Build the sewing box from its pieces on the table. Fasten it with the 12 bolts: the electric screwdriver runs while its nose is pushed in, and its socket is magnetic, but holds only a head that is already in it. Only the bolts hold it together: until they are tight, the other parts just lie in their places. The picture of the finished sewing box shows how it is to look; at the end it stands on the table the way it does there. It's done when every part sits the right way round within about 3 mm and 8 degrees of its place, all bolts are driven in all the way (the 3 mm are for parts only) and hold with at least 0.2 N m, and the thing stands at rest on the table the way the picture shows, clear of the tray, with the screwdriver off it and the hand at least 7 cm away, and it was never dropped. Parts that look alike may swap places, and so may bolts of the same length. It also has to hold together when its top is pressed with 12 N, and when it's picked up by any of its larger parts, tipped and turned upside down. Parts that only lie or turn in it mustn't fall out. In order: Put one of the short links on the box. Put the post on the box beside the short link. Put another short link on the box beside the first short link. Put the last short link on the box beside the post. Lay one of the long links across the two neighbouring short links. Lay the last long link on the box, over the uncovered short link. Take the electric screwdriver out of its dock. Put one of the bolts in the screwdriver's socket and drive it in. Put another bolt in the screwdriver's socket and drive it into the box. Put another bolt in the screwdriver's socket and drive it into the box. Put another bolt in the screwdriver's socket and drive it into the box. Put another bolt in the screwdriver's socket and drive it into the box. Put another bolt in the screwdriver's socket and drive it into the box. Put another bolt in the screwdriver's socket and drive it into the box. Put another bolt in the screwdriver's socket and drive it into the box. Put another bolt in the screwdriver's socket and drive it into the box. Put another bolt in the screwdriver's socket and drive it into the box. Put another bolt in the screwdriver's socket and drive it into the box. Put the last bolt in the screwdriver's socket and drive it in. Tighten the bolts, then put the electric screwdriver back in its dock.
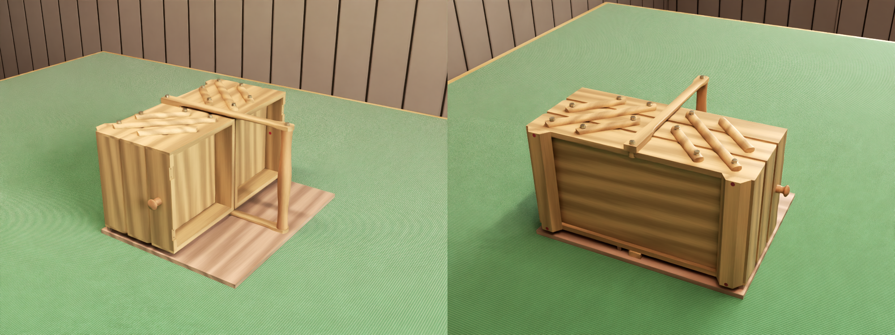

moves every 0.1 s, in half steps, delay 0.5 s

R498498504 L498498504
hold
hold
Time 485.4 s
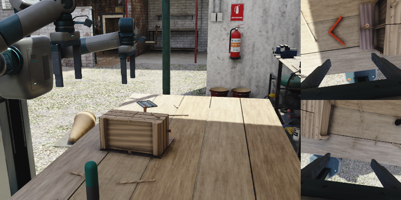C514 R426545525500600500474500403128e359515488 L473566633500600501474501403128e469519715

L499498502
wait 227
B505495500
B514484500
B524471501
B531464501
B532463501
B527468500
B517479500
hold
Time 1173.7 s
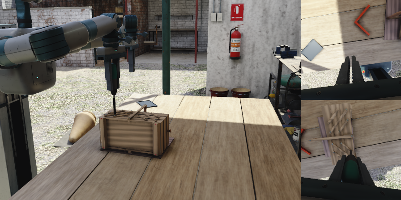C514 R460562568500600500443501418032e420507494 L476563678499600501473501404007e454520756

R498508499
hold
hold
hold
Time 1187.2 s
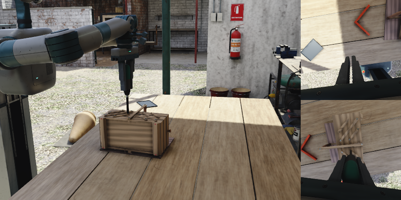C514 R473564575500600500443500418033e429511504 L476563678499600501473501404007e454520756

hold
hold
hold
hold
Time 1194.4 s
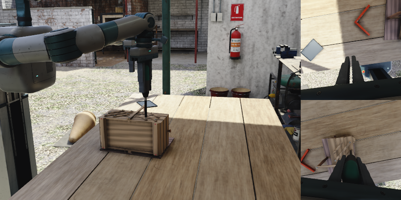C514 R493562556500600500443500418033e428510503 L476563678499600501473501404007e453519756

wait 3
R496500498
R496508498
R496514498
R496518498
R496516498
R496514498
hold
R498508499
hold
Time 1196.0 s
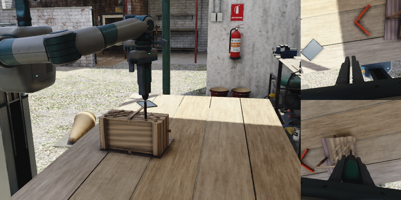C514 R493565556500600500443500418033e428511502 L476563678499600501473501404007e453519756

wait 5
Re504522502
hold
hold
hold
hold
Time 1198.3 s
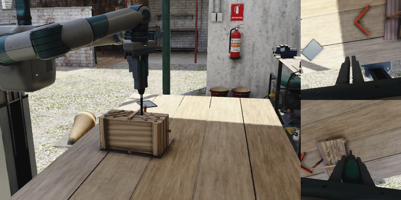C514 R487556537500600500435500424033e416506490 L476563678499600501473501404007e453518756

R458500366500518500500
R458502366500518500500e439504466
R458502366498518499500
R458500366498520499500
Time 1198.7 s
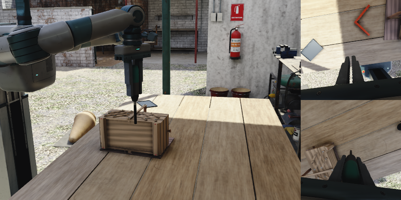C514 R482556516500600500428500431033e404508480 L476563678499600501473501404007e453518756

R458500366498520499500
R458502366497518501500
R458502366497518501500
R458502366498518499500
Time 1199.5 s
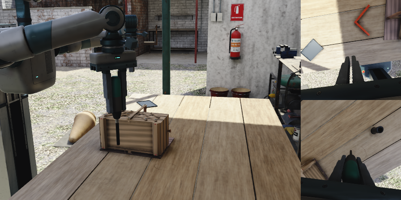C514 R469558472500600500415500447033e385510469 L476563678499600501473501404007e453519756

R467544390498516499500
R472566415497512501500
R482574449
R490564475
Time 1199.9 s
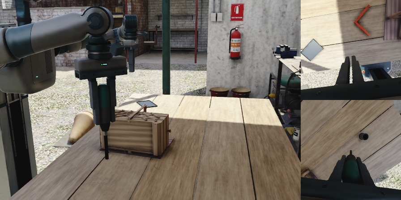C514 R462559447500600500410500457033e380510468 L476563678499600501473501404007e453519756

R496538494
hold
hold
hold
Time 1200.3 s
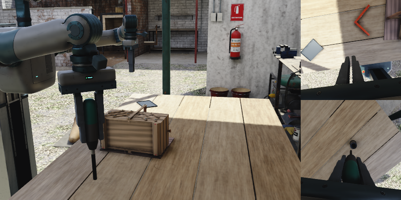C514 R457568432500600500407500464033e380514467 L476563678499600501473501404007e453519756

R498496504
hold
hold
hold
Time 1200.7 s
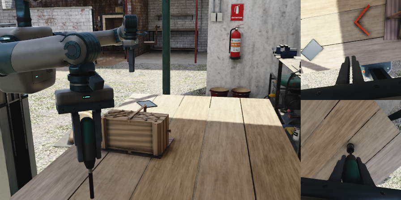C514 R457574430500600499407500464033e379516467 L476563678499600501473501404007e453519756

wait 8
R499504502
R499528502
R502560501
R502592501
R502608501499500497500
R499600502
R499578502
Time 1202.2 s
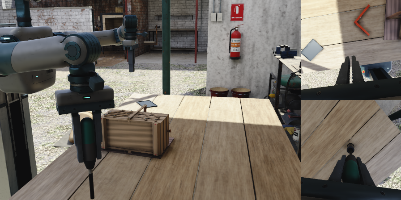C514 R457575430500600499407500464033e380517467 L476563678499600501473501404007e453519756

R496544503
hold
R498502504
hold
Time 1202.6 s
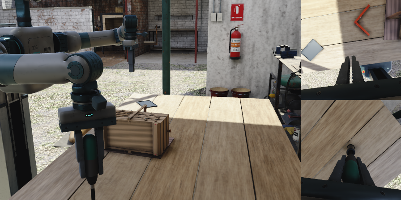C514 R458591430500600499407500464033e379523467 L476563678499600501473501404007e453519756

hold
hold
hold
hold
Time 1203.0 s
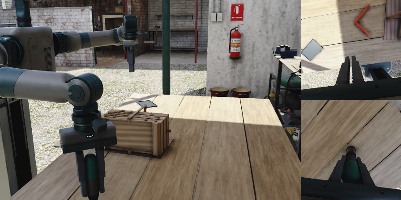C514 R457598430501600499407501464033e379526466 L476563678499600501473501404007e453519756

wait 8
R498500504
R498506504499502502500
R498510504
R499510502
R499510502500500500500
R499510502
R496510503
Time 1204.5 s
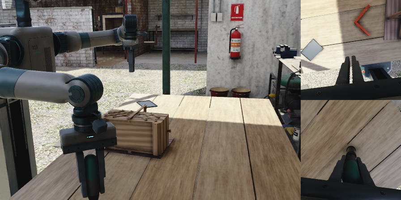C514 R458598430501600499407500464033e379526467 L476563678499600501473501404007e453519756

R496508503
hold
hold
hold
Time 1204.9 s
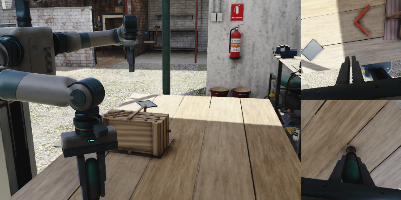C514 R458601430500600499406500465033e380527467 L476563678499600501473501404007e453519756

hold
hold
hold
hold
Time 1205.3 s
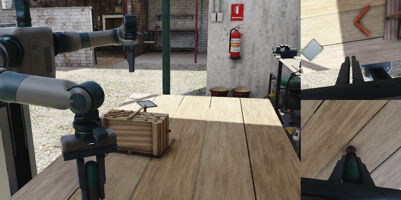C514 R457602430500600499406500465033e380528467 L476563678499600501473501404007e453519756

R499498502500500500529
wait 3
R497488501
R497464501
R499432502e504466500
R499396502
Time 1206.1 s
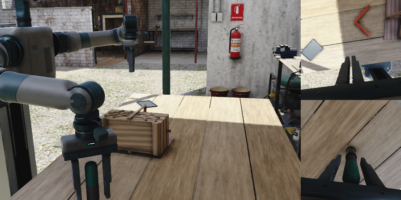C514 R458602430500600499407500465062e380528467 L476563678499600501473501404007e453519756

R499374502
R496360503
R496368505
R496388503
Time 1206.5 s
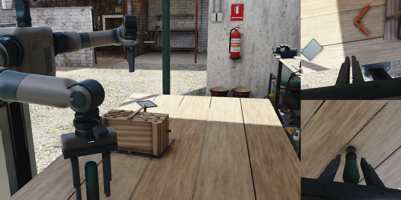C514 R458596430500600499406500465062e380526467 L476563678499600501473501404007e453519756

R496416503500500500500
R499450502
hold
hold
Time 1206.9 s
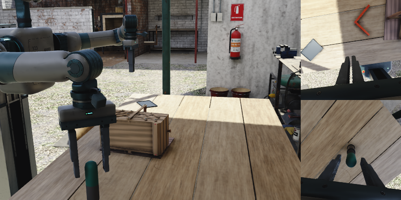C514 R458578430500600499406500465062e380517467 L476563678499600501473501404007e454519756

hold
hold
hold
R496496503
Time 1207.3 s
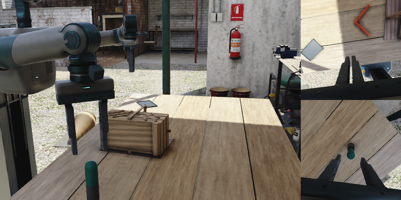C514 R458567430500600499406500465062e381513468 L476563678499600501473501404007e454520756

hold
hold
hold
hold
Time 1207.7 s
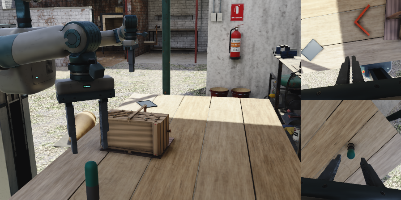C514 R458567430500600499406500465062e381513468 L476563678499600501473501404007e454520756

hold
hold
hold
hold
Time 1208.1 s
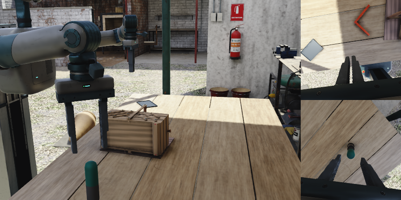C514 R457567430500600499406500465062e381513468 L476563678499600501473501404007e454520756

done
